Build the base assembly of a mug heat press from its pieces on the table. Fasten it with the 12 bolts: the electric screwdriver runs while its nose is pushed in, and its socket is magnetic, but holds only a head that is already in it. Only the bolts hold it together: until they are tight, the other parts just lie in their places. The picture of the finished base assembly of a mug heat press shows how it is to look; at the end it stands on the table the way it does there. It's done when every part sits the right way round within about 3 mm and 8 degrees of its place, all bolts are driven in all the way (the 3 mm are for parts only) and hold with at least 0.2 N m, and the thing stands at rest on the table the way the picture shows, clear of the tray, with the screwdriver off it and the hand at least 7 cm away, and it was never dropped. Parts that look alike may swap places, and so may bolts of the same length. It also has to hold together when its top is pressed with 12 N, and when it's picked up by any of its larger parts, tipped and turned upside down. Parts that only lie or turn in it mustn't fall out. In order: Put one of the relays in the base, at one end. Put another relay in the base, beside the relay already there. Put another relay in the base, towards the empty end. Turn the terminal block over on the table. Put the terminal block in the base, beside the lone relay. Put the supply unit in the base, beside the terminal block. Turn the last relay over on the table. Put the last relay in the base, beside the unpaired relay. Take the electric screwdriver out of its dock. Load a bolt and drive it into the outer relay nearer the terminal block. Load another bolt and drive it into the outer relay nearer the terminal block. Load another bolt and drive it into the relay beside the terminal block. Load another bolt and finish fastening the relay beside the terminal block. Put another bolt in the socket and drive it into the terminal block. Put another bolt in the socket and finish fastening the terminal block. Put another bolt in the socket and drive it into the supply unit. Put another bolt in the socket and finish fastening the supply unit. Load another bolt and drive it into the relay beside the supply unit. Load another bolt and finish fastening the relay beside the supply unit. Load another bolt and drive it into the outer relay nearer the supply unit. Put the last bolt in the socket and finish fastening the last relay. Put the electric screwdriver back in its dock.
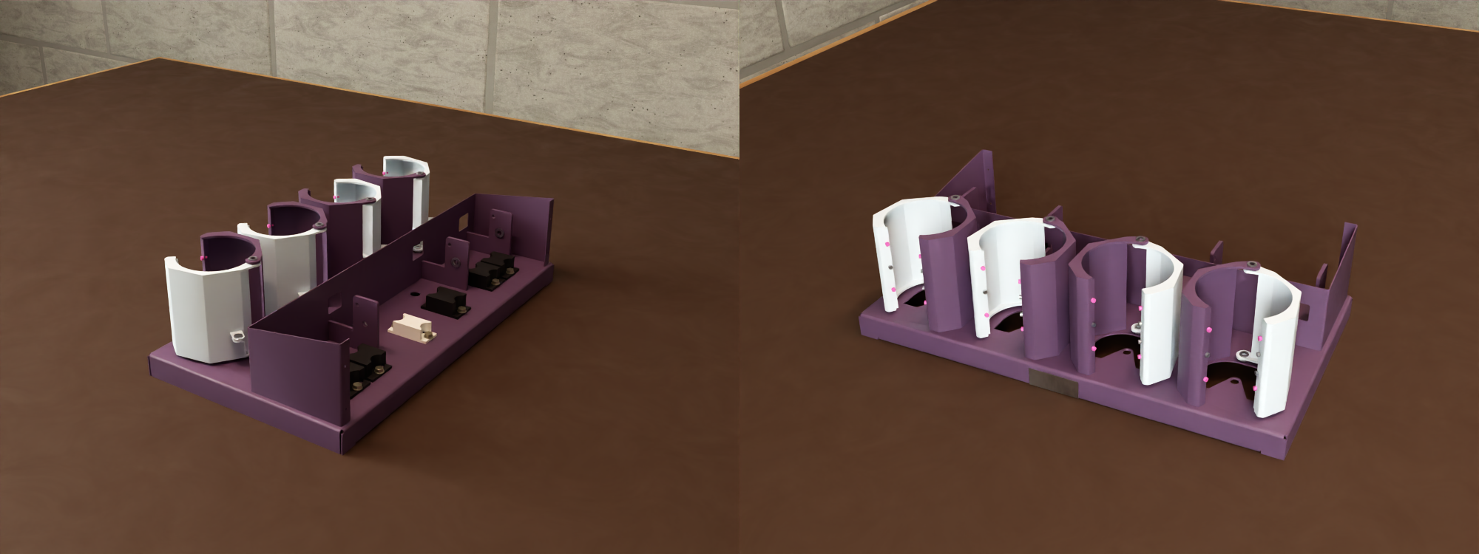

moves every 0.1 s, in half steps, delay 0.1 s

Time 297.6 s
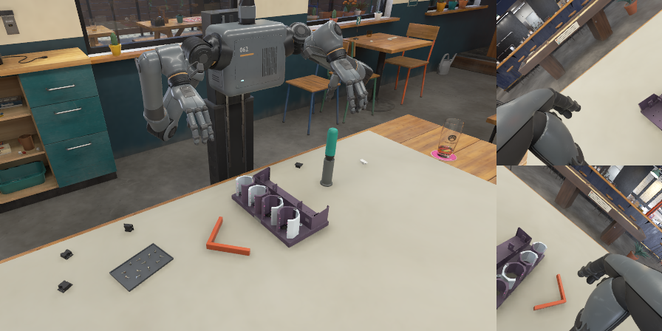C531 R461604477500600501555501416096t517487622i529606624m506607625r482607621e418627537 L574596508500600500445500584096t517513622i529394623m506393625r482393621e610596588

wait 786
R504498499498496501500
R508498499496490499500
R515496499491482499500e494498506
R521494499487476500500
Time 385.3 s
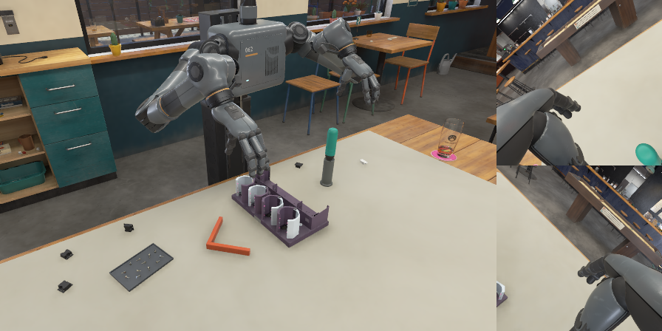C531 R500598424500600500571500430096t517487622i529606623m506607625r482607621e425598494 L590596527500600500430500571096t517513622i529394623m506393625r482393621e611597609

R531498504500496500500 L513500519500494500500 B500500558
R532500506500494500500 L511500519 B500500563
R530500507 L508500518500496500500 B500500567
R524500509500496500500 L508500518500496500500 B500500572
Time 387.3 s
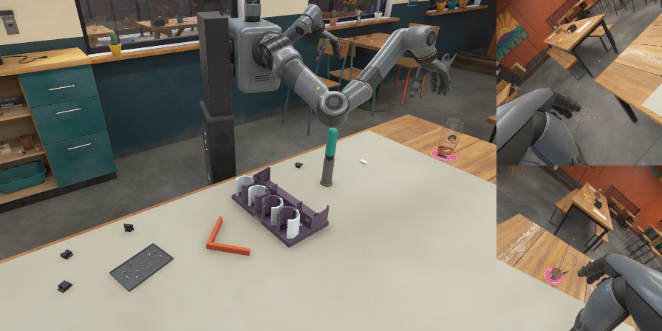C531 R658599544500600500591500541096t517487622i529606623m506607625r482607621e565598500 L594597666500600499408500460096t517513622i529394623m506393625r482393621e527598715

R491500475500504500500 L509500484502504499500 B500500556
R493500473500504500500 L511500483500504500500 B500500551
R494500470500504500500 L511500483500504500500 B500500545
R493500468500506500500 L513500483500506500500 B500500539
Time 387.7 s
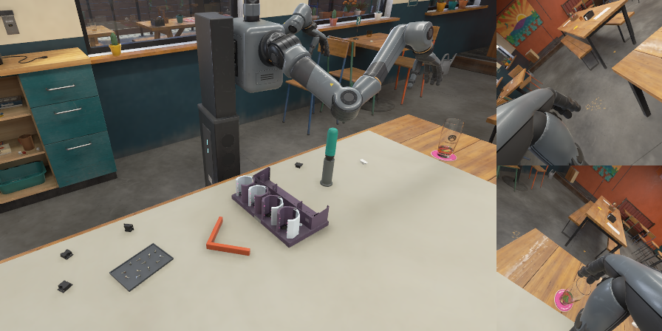C531 R664599567500600500585500553096t517487622i529606623m506607625r482607621e579599512 L584596679500600500415500447096t517513622i529394623m506393625r482393621e509598719

R493500468500506500500 L515498482500506500500 B500500532
R494500466500506500500e485496480 L516498480500506500500 B500500526
R496500463500506500500 L516500480500506500500 B500500519
R495500461500506500500 L517500481500506500500 B500500512
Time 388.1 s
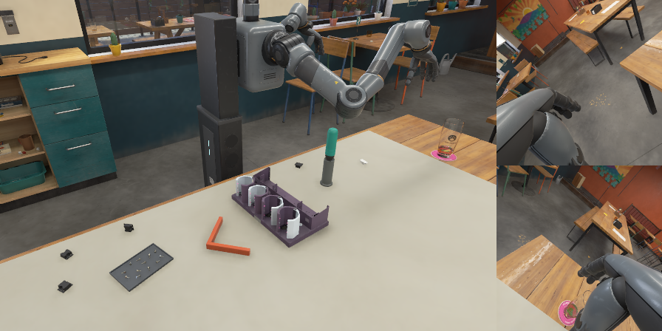C531 R665598576500600500582500557096t517487622i529606623m506607625r482607621e584599518 L580596684500600500418500443096t517513622i529394623m506393625r482393621e501597719

R493500462500506500500 L517500481500506500500 B500500506
R494500464500506500500 L517500481500506500500 B493500501
R496500472 L514500485 B480500500
R492498477500502500500 L504496486501502497500 B465500499
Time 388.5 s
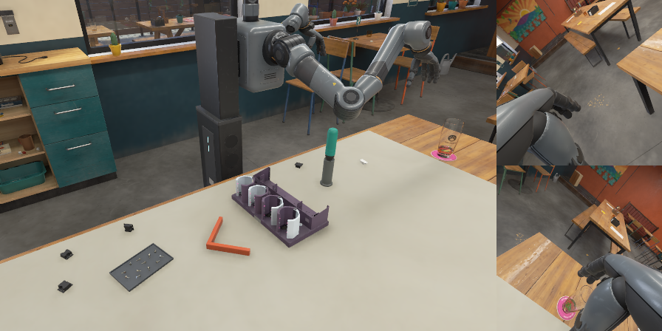C531 R664599571500600500584500554096t517487622i529606623m506607625r482607621e581600516 L581597681499600500416499446096t517513622i529394623m506393625r482393621e502597718

R488492483500502500500 L494492487501502497500 B453500499
B447500499
R493496498 B447500500
B454500500
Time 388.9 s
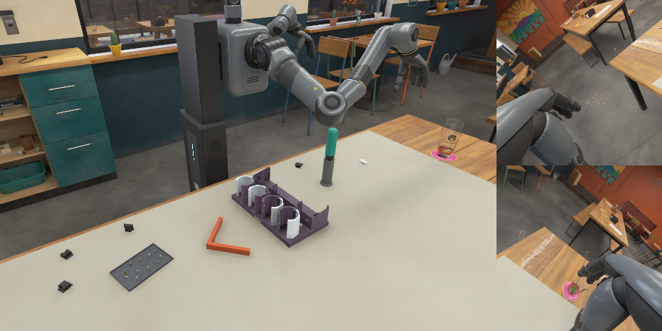C531 R645598557500600500584500554096t517487622i529606623m506607625r482607621e564600505 L564596668500600500415500447096t517513622i529394623m506393625r482393621e488596707

B465500500
B481500500
B494500498
R506504500 L511504502 B500500494
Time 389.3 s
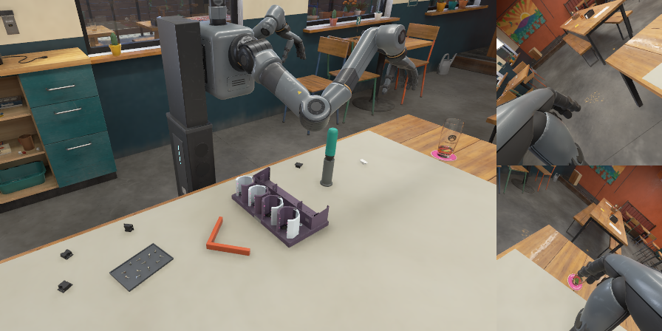C531 R633598550501600500584499554096t517487622i529606623m506607625r482607621e551600497 L553596661500600500416501447096t517513622i529394623m506393625r482393621e474597699

R504504488498504501500 L513504495500504500500 B501500487
R494500470500506500500 L511500483500506500500 B501500479
R487496458502506499500 L512496475500506500500 B500500471
R487498456500506500500 L514496474500506500500 B500500465
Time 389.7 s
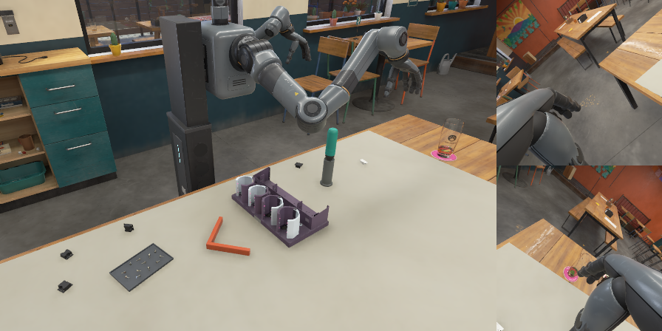C531 R632599539500600500588500547096t517487622i529606623m506607625r482607621e547600493 L559597656500600500412500453096t517513622i529394623m506393625r482393621e480596698

R491500461500506500500 L515500476500506500500 B500500459
R491502469500506500500 L515502482500506500500 B500500454
R490502472 L513500483500506500500 B500500449
R486498473500504500500 L508498480 B500500443
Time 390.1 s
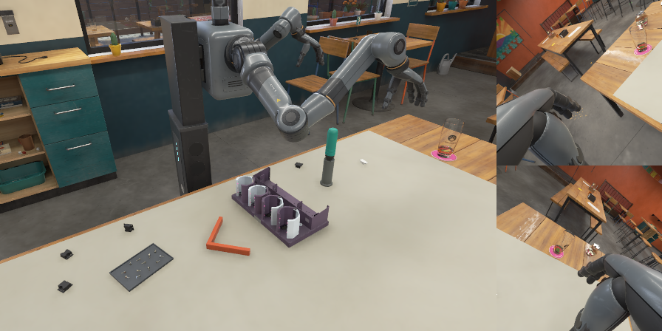C531 R622599510500600500595500531096t517487622i529606623m506607625r482607621e531602481 L571597637500600500405500469096t517513622i529394623m506393625r482393621e498596693

R486498471500506500500 L507500478499504498500 B500500438
R484500472500506500500 L507500478499506498500 B500500433
R485500476500504500500 L506500481500506500500 B500500429
R485498480500504500500 L503500484500504500500 B500500425
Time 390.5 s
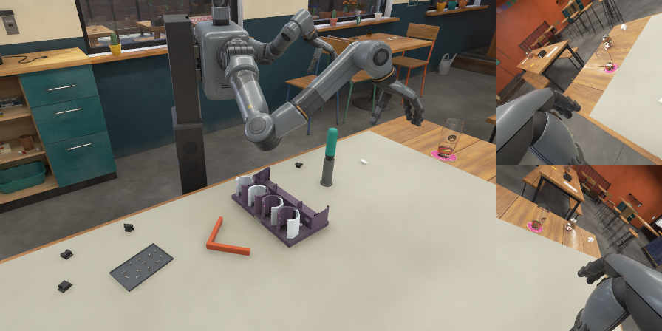C531 R598598470501600500600499506096t517487622i529606623m506607625r482607621e502603468 L582597607500600500400500494096t517513622i529394623m506393625r482393621e526595678

R484500484501504502500 L501500485500504500500 B500500422
R485500486498504501500 L500498487 B500500420
R487500488 L500498487500502500500 B500500417
R488500491500502500500 L499500490500502500500 B500500416
